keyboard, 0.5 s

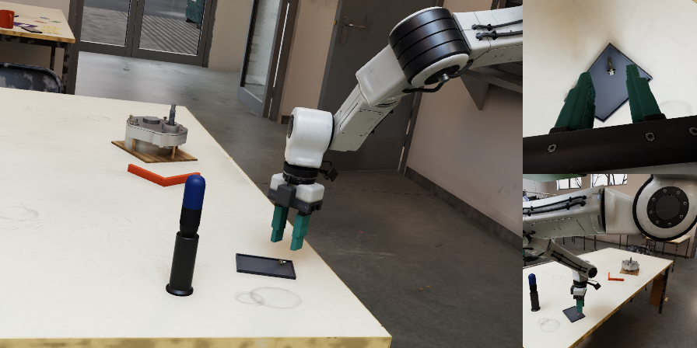R 135 496 1332, 0 100 -1, 80 0 -60, 37. Base. Camera 553, 5 27 96, 99 -17 0

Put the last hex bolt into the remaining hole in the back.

> a2 f20 s4 q1 x7
